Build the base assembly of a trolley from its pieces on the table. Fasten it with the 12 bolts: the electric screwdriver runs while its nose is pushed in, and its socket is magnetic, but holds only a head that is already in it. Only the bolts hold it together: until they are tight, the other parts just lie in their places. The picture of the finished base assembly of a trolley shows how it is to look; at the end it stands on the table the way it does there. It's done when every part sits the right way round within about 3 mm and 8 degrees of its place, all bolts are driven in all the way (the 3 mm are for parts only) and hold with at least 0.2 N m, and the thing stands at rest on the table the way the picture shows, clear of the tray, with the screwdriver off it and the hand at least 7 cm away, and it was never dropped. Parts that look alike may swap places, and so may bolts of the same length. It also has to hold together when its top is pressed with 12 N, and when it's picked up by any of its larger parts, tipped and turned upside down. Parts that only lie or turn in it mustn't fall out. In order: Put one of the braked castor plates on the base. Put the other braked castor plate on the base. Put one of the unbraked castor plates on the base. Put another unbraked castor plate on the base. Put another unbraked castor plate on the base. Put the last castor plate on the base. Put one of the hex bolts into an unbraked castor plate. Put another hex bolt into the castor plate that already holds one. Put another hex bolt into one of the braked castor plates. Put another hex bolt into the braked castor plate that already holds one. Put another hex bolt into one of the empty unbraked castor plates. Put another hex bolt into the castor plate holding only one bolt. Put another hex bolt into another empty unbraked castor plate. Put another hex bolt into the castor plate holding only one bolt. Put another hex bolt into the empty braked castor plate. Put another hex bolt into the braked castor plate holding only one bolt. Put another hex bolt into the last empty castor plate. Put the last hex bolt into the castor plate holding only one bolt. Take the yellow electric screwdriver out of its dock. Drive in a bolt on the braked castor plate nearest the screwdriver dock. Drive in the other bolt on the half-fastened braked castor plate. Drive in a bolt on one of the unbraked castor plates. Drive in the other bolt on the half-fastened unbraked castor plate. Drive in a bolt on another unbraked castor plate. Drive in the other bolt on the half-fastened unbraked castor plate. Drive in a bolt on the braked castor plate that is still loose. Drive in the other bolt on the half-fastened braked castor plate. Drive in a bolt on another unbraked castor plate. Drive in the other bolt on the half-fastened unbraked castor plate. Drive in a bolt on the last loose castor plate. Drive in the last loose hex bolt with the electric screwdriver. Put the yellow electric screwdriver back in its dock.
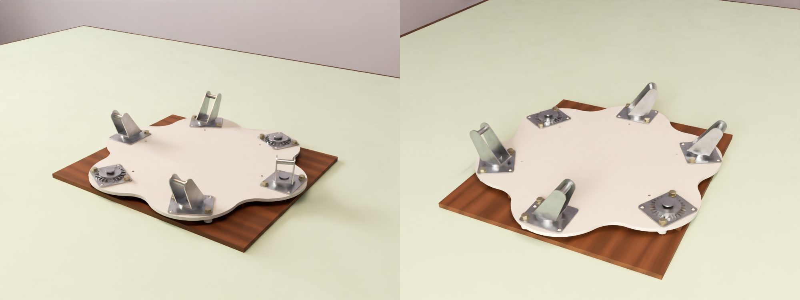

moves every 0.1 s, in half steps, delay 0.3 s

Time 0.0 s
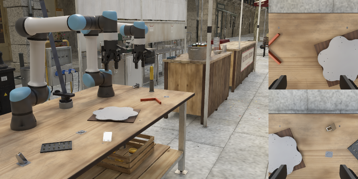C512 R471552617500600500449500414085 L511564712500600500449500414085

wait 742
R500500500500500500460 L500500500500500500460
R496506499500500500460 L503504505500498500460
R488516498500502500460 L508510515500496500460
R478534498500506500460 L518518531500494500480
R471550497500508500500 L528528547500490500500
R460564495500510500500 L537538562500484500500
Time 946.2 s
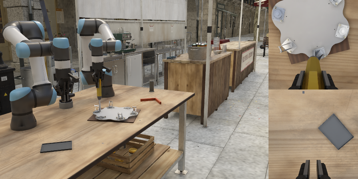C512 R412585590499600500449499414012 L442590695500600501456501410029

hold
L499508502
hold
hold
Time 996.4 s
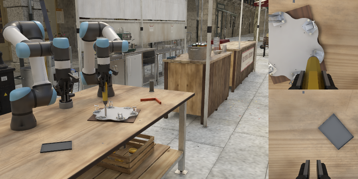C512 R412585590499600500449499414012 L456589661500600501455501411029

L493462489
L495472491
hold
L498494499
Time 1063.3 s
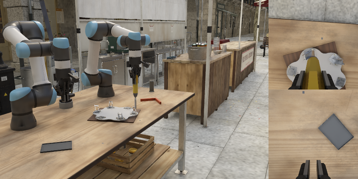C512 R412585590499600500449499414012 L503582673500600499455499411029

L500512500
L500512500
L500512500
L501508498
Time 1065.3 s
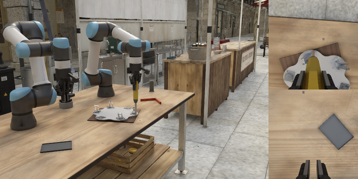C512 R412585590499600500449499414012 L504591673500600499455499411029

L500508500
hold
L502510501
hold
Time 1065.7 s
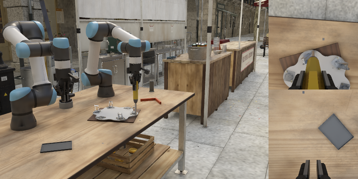C512 R412585590499600500449499414012 L503591673500600499455499411029

hold
L500508500
L501510498
hold
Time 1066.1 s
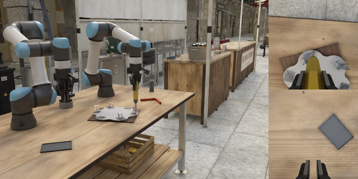C512 R412585590499600500449499414012 L504591673500600499455499411029

L500508500
hold
hold
hold
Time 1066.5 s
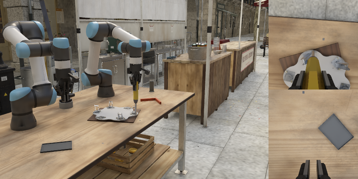C512 R412585590499600500449499414012 L504591673499600499455499411029

hold
hold
hold
hold
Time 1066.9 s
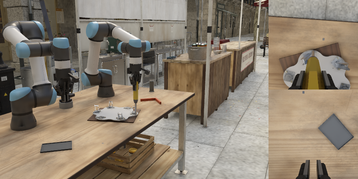C512 R412585590499600500449499414012 L504591673500600499455499411029

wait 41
L500506500
L500502500
L500496500
L499486502
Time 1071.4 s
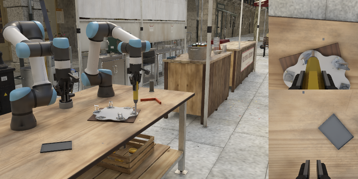C512 R412585590499600500449499414012 L504591673500600499455499411029

L499474504
L502452510
L507446519
L511450540
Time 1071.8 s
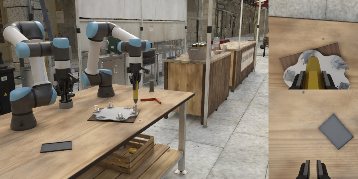C512 R412585590499600500449499414012 L503590673500600499455499411029

L513462563
L515476582
L514486595
L513490600
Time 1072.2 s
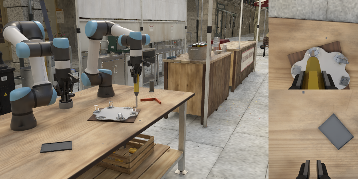C512 R412585590499600500449499414012 L505579680500600499455499411029

L516488599
L519488596
L522488596
L518490593
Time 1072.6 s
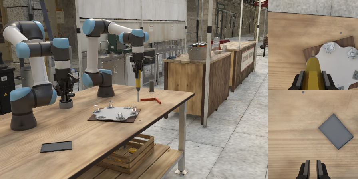C512 R412585590500600500449500414012 L509576701500600498455499411029

L517492595
L517492595501502498500
L519490599
L521488600
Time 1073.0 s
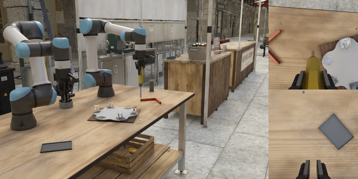C512 R412585590500600500449500414012 L513574722500600498455498411029

L522490602502500501500
L522490599
L521490600
L521492600
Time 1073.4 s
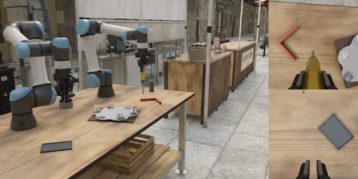C512 R412585590500600500449500414012 L518573743501600498454498411029

L521492600
L521488600
L521486600
L521488600503502500500
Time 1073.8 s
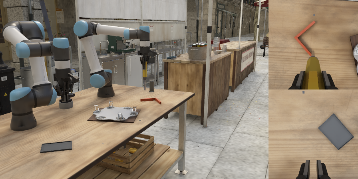C512 R412585590500600500449500414012 L523572766500600498454498411029

L522488599
L517488598
L517488595
L519486596
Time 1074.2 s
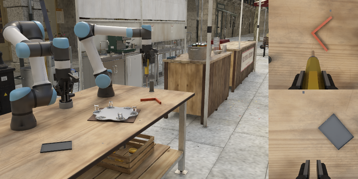C512 R412585590500600500449500414012 L528569787500600498453498412029

L519484596
L516486597
L518488601500500500500
L519490602
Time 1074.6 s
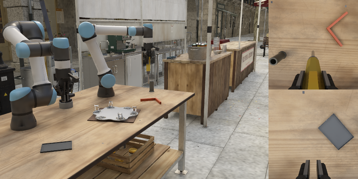C512 R412585590500600500449499414012 L531567808500600498453499412029

L522488602
L522492599
L521496590
L516504571
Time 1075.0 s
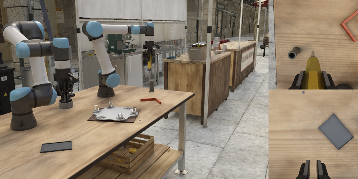C512 R412585590500600500449500414012 L536565830500600497453498412029

L512510551
L505512528
L504508511
L503502503
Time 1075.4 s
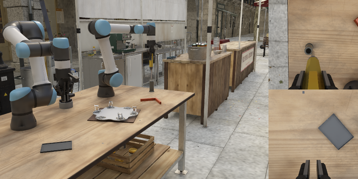C512 R412585590500600500449499414012 L540565848500600498453498412029

L500500500500502500500
hold
hold
hold
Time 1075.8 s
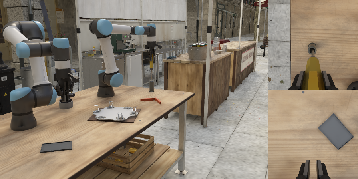C512 R412585590499600500449499414012 L541567851500600498453499412029

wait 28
L500500500
L502506501
L502518501
L502534501
L500548503
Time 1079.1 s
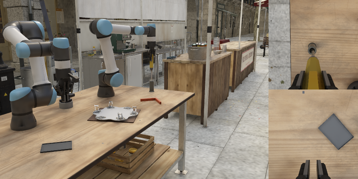C512 R412585590499600500449499414012 L541567850500600498453498412029

L500558503
L500558503
L500560503
L499554502
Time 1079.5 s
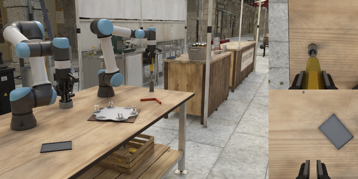C512 R412585590499600500449499414012 L541576851500600498453498412029

L499544502
L502530501
L502522501
L500514500
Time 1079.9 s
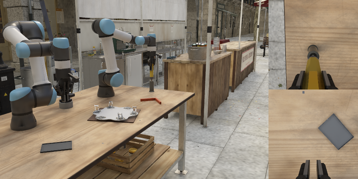C512 R412585590500600500449499414012 L541589852500600498453498412029

L500510500
hold
L500502503
hold
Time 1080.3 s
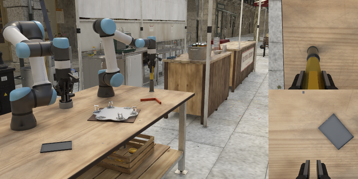C512 R412585590499600500449499414012 L541594851500600497453497412029

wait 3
L500504503503500500523
hold
hold
L498500499
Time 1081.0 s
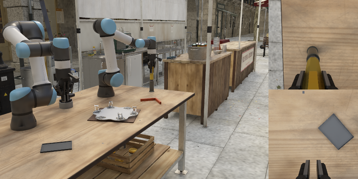C512 R412585590499600500449499414012 L541594851500600497453497412029

hold
hold
hold
L500494500
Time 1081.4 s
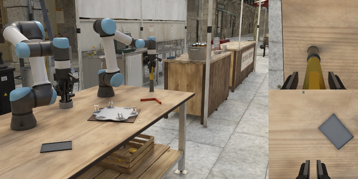C512 R412585590499600500449499414012 L541594852500600498453498412053

L500488500
L498474499
L498460496
L498446499
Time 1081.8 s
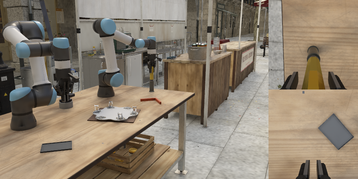C512 R412585590499600500449499414012 L541593851500600498453498412053

L499442502
L500446503
L500450503
L502460501
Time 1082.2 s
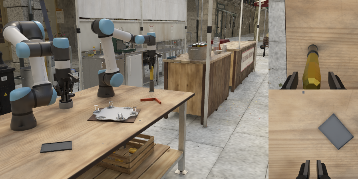C512 R412585590499600500449499414012 L540584851500600498453499412053

L502474501
L502488501
L500496500
hold
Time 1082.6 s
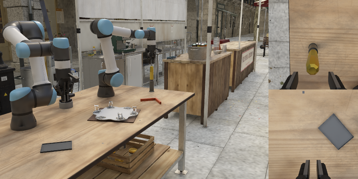C512 R412585590499600500449499414012 L541574852500600498453499412053

hold
hold
hold
hold
